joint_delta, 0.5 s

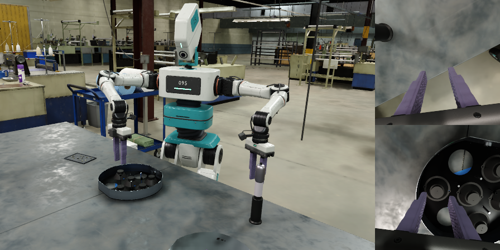R joints 97 26 -112 78 -80 73 74, 541 -158 858, 0 0 -100, 43 90 0, 45. L joints 94 65 -106 78 -86 78 -30, 490 472 858, 1 1 -100, -67 -74 -1, 45. Torso joints 348. Base. Camera 1693 587 1409, -91 -32 -27, -34 94 3

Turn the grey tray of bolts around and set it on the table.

R511566490555488493528500 L489430511458507501489500 B500500433
